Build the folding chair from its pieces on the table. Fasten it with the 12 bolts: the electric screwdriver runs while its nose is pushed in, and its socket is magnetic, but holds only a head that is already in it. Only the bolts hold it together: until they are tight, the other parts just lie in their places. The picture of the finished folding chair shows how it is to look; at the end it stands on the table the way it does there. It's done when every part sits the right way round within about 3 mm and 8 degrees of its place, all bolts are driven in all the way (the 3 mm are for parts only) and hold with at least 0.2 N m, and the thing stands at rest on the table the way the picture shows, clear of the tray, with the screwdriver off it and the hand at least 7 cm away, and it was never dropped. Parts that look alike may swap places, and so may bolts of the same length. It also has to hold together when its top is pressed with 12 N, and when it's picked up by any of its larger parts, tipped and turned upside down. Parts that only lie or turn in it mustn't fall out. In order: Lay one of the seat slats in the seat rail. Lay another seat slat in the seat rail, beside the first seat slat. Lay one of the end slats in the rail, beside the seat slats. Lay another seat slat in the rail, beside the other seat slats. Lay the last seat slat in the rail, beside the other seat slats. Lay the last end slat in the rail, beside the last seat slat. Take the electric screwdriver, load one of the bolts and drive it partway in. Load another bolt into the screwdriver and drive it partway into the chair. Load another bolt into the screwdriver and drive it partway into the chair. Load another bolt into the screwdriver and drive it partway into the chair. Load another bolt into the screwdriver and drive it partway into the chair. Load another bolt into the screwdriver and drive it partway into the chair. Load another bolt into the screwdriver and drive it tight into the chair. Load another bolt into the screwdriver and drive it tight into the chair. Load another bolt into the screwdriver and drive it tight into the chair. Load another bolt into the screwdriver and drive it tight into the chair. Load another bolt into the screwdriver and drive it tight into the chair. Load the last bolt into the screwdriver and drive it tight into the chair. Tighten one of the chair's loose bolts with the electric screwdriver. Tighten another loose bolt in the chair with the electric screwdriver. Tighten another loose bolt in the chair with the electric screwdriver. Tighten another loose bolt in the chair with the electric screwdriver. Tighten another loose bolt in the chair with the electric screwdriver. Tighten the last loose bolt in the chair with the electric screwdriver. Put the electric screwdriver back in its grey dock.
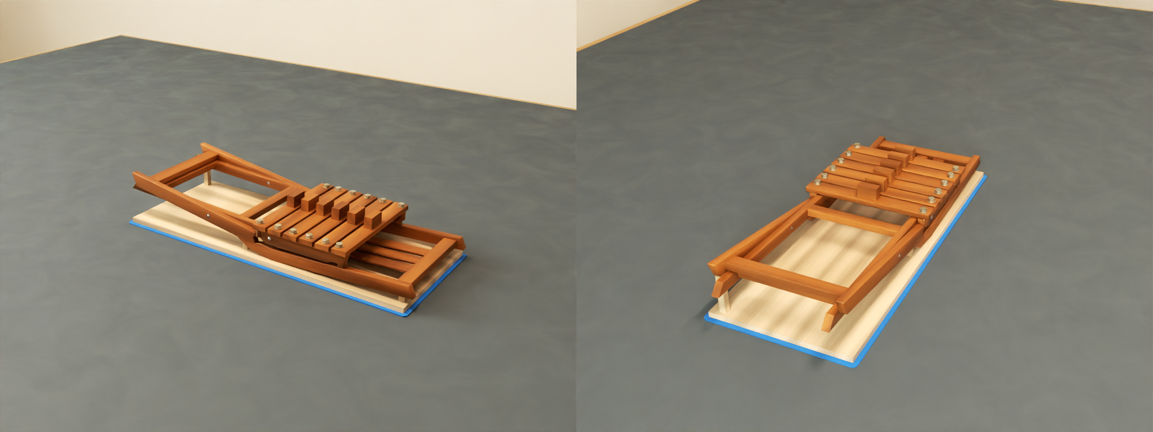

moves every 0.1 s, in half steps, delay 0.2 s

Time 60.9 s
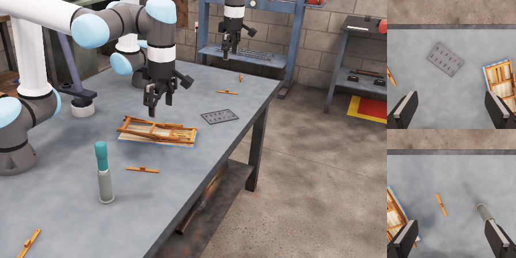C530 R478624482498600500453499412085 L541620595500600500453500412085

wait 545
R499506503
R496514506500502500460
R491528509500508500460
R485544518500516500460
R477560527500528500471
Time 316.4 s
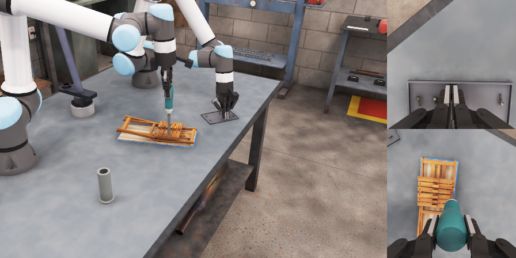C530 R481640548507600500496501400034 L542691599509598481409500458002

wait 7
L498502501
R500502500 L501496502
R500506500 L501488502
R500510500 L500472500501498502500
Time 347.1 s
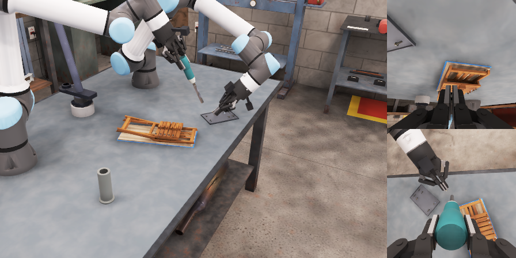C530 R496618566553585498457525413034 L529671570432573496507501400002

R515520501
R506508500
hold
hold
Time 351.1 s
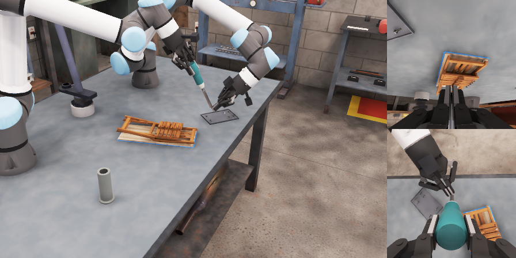C530 R503624567554584499463522410034 L527665569432573496508501400002

R500500500
R500500500502502499500
hold
hold
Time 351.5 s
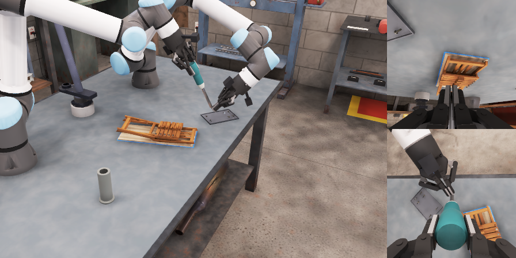C530 R503624567554584499462523410034 L527665569432573496507501400002

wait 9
L500500500500500500514
L500500500500500500503
hold
hold
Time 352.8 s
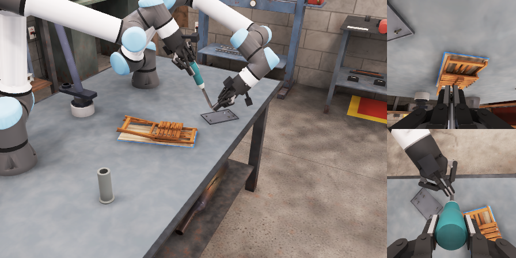C530 R503624567554584499462523411034 L527665569432574496507501400017

hold
R498494501 L504496501
R496488499 L511490501
R491478499 L522478503504496499500
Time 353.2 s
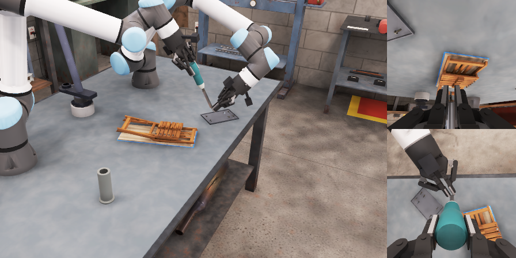C530 R503624567554584499462523411034 L527665569432573496507501400008

R488468496498498501500 L534468508511490496500
R482462489496494506500 L537470515523478492500
R475460483494490513500 L534480525535466486500
R472472473493486517500 L528492533542458482500
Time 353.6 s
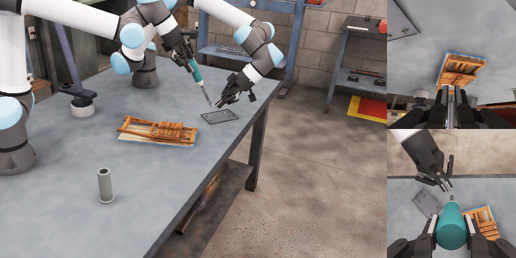C530 R502620567554584499462523410034 L532660570433575496511505401008

R472486465492482522500 L523502539544452479500
R472502459491480524500 L521510544544450479500
R473512458491478522500 L517514545541450478500
R475522458492478522500 L515518546540446476500
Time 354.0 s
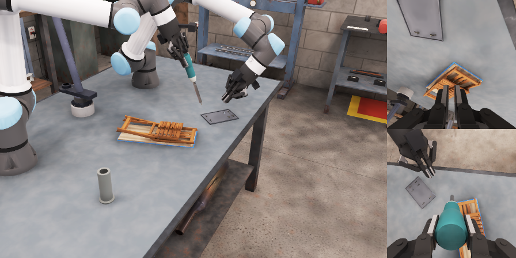C530 R496615561543590500470514406034 L538658577444583501543530415008

R478530459493480523500 L511520545538444475500
R482538464495480523500 L509522546533446474500
R487548466494480521500 L510526547531444473500
R490552476497484516500 L510528547530442471500
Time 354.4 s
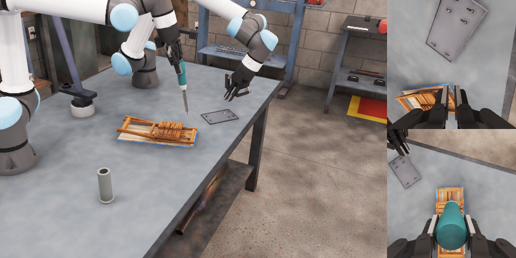C530 R490619552527596500484505401034 L541662587457590507577541450008

R493552485497492509500 L509532546528442470500
R496546493497496505500 L508536542523442469500
R499538498 L508542542521442470500
R502522499 L506548536518446471500
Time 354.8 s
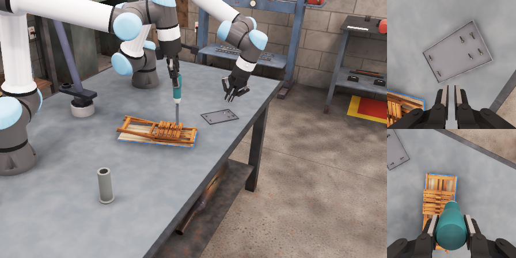C530 R488630547515599501495501400034 L544668597472595512596529497008

R501514502 L504552530516450472500
R501506502 L503552520510464480500
R500502500 L501550510504480488500
L499538504502492493500
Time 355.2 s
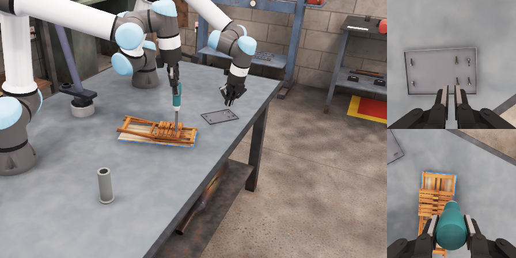C530 R488636547514599500496501400034 L545678605486597517592506540008

L498524501
L500514500
hold
hold
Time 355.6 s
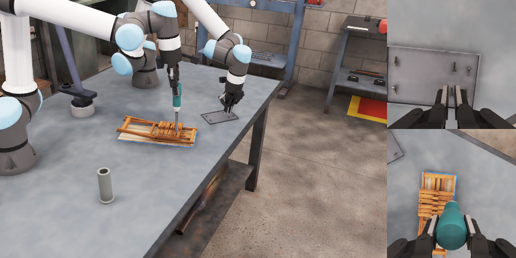C530 R488637547514599500496501400034 L545686606490598518587500548008

hold
hold
hold
hold
hold
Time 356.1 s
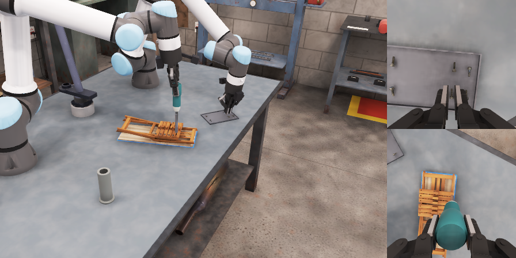C530 R488637547514599500496501400034 L545687606490598518588500548008

hold
hold
hold
hold
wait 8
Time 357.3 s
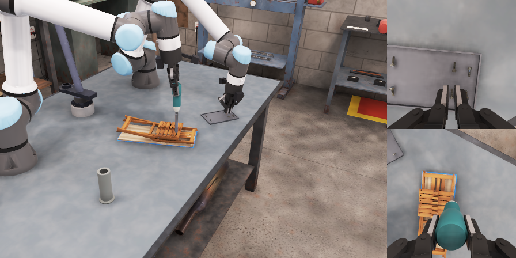C530 R488637547514599500496501400034 L545687606490598518588500548008

hold
hold
hold
hold
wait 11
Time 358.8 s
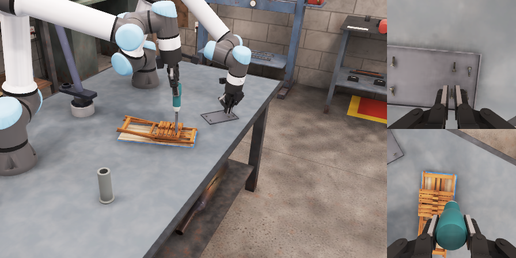C530 R488637547514599500496501400034 L545687606490598518588500548008

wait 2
L500504500
L500510500
L500512500
L500510500
L500510500
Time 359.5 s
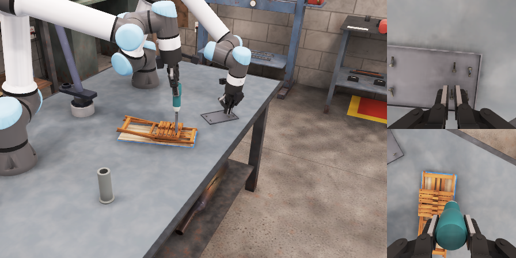C530 R488637547514599500496501400034 L545688606490598518588500548008

L500512500
L500508500
L500504500
L500502500500500500495
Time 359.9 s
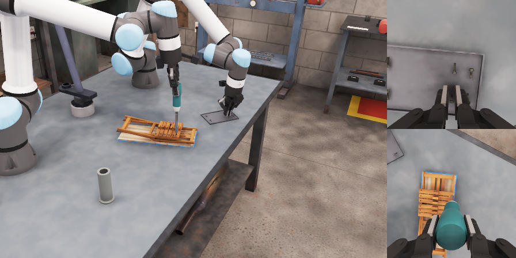C530 R488637547514599500496501400034 L545691606490598518588500548008

hold
hold
hold
hold
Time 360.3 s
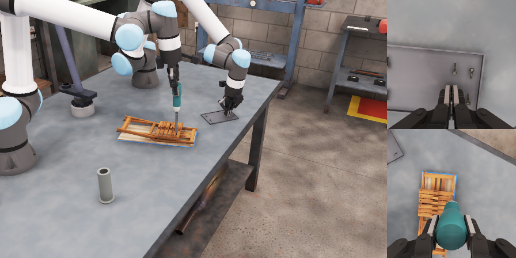C530 R488637547514599500496501400034 L545691606490598518588500548002

hold
hold
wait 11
R501502502
R501510502
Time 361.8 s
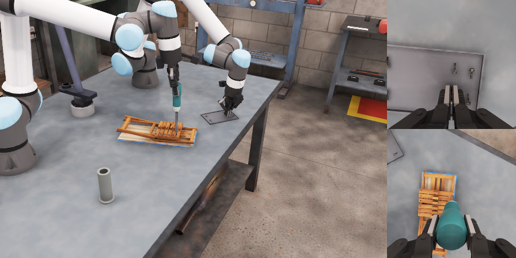C530 R488637547514599500496501400034 L545691606490598518588500548002

R501514502
R501508502
hold
hold
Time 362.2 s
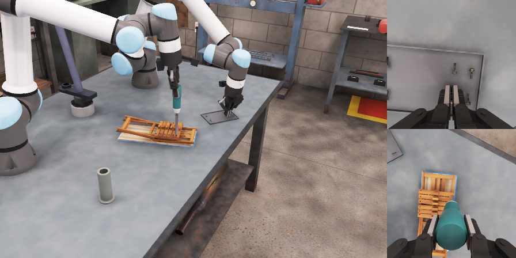C530 R488639547514599500496501400034 L545691606490598518588500548002

hold
hold
hold
hold
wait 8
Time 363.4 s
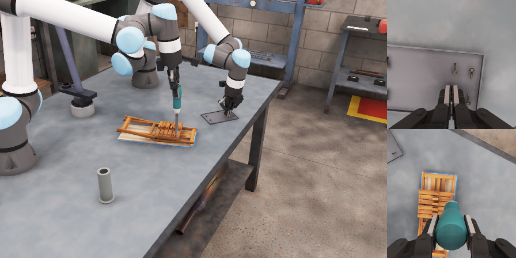C530 R488639547514599500496501400034 L545691606490598518588500548002

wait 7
R499502498
R499506498
R499508498
hold
hold
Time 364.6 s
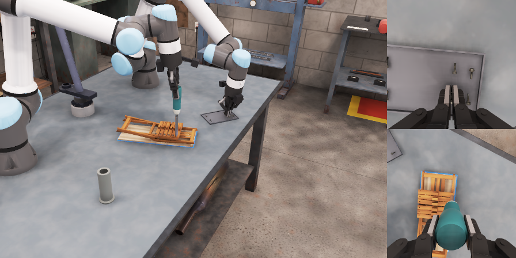C530 R488640547514599500496501400034 L545691606490598518588500548002

hold
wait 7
R500502500 L500498500
R500504500 L500492500
R500506500500500500500 L500478500
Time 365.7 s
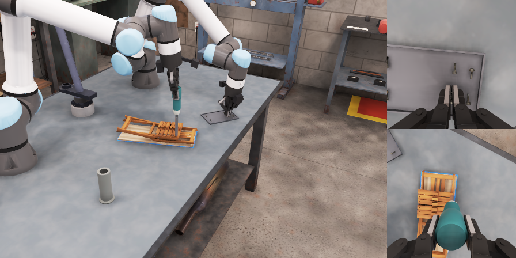C530 R488640547514599500496501400034 L545691606490598518588500548002

R500510500 L500464500498502501500
L497450492491510503500
L490444484480522509500
L485444475470532510500
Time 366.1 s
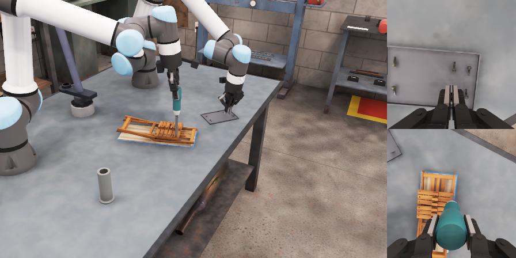C530 R488641547514599500496501400034 L545685606490598517589501547002

R500508500 L480448466461538509500
L477454461458540508500
L475460458458540506500
L471464453454540503500
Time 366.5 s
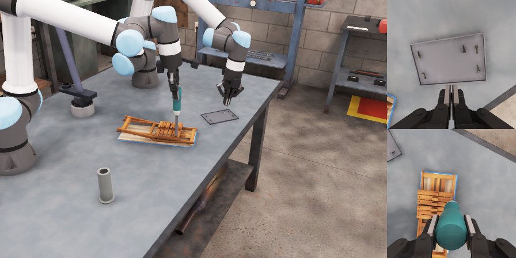C530 R488641547514599500496501400034 L541673600486599496597514521002

L471470451453540499500
L472474448452540495500
L470478449451540491500
R500504500 L470484449451538487500
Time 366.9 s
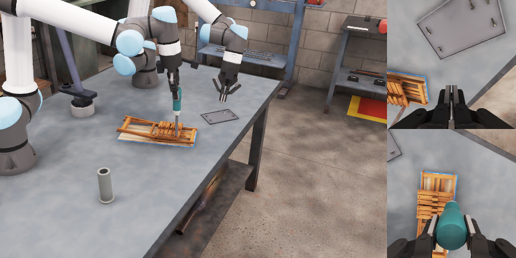C530 R488641547514599500496501400034 L535666590481593470598516486002

R500500500 L471492451451536485500
R492498494504500494500 L475504458453532486500
R478502484510500486500 L482516464460526486500
R465504476513500477500 L489526474468518487500
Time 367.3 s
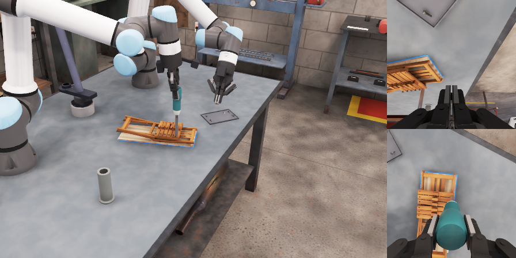C530 R488640547514599501496501400034 L529663579477580445590496457002

R458508470518500471500 L493534485480510492500
R456512468520500470500 L496532493488506496500
R454516469520500470500 L497522497
R458520476516500473500 L499512498
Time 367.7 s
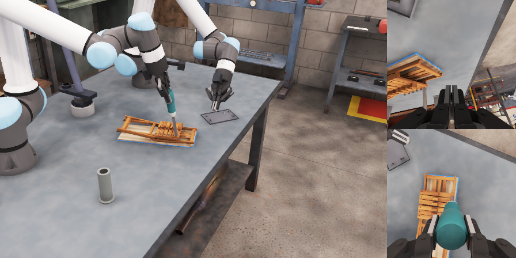C530 R480642541533594513497515401034 L527668574476570433583480449002

R466520482515500480500
R479510488509500489500
R491496492504500499500
R503482495
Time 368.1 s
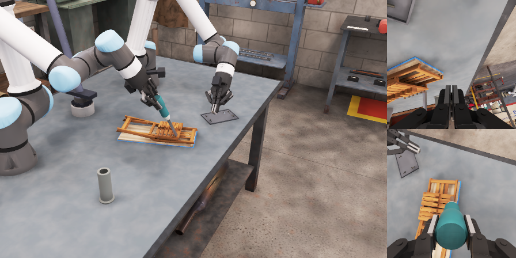C530 R471645536551582524501527404034 L527671574476569432583478448002

R506470494
R506474494
R503486497
hold
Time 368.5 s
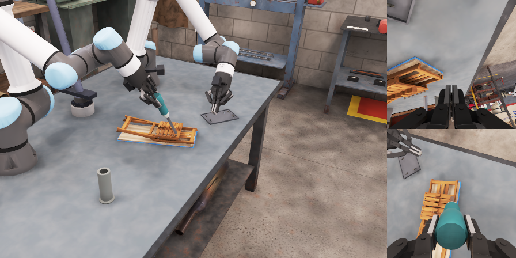C530 R472641535550583525501528404034 L527671574476569432583478448002

hold
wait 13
R499498498
R497490497
R495478497502502499500
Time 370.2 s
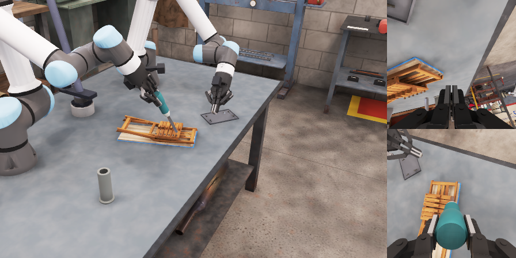C530 R472640534550583525501528404034 L527671574476569432583478448002

R498460501503506501500
R509448509505510503500
R533442523508516504500
R554444537509520503500
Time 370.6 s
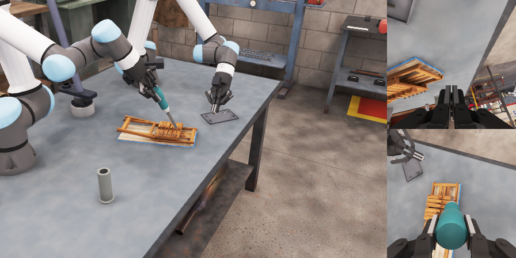C530 R472634534551583524498529404034 L527671574476569432583478448002

R568448545509522503500
R572458545511522503500
R575466549511524503500
R574476551511522503500
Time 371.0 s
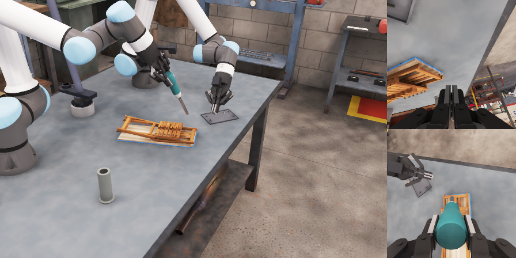C530 R484623542551583521482535408034 L527671574476569432583478448002

R567492549511520501500
R559508544510516499500
R544522532506510498500
R530528520504504499500
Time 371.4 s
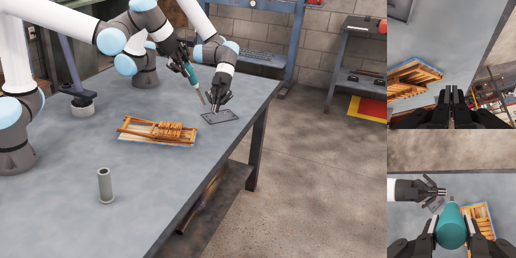C530 R500619553552583519466540415034 L527671574476569432583478448002

R516526509502502499500
R506516504
R501506502
hold
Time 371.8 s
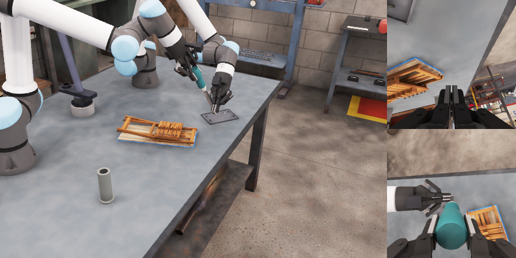C530 R506625557553583519463542417034 L527671574476569432583478448002

hold
R500498500
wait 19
L499490496
L497474491
L496466489
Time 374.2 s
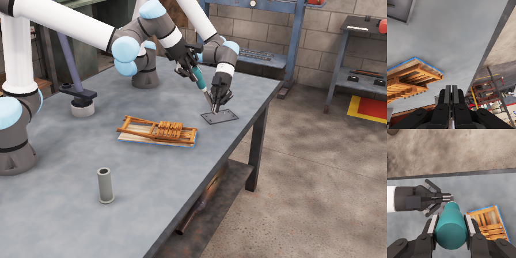C530 R506625557553583519463542417034 L527671574476569432583478448002

L497476492
hold
hold
hold
